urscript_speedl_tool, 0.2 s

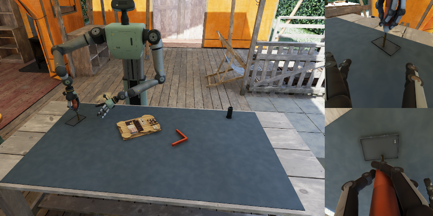R -706 861 1426, 5 100 -7, 43 5 90, 25, tips 0 -14 143, 23 -8 143, 0 29 148, -23 -2 145. L -539 904 1469, -85 42 -31, -34 0 94, 126, tips 0 76 145, 23 -102 130, 0 -74 147, -23 -102 129. Base. Camera 987, 0 52 86, 100 0 0

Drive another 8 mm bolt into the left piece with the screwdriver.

speedl(in_tool([-0.024, -0.063, 0.003, -0.09, -0.07, -1.37]), a=5) # right
rq_move(235) # right
set_thumb([0.000, 0.000, 0.000]) # right
set_index([0.000, 0.000, 0.000]) # right
set_middle([0.000, 0.000, 0.000]) # right
set_ring([0.000, 0.000, 0.000]) # right
speedl(in_tool([0.000, 0.000, 0.000, 0.00, 0.00, 0.00]), a=5) # left
rq_move(0) # left
set_thumb([0.000, 0.000, 0.000]) # left
set_index([0.000, 0.000, 0.000]) # left
set_middle([0.000, 0.000, 0.000]) # left
set_ring([0.000, 0.000, 0.000]) # left
set_base([0.000, 0.000, 0.00])
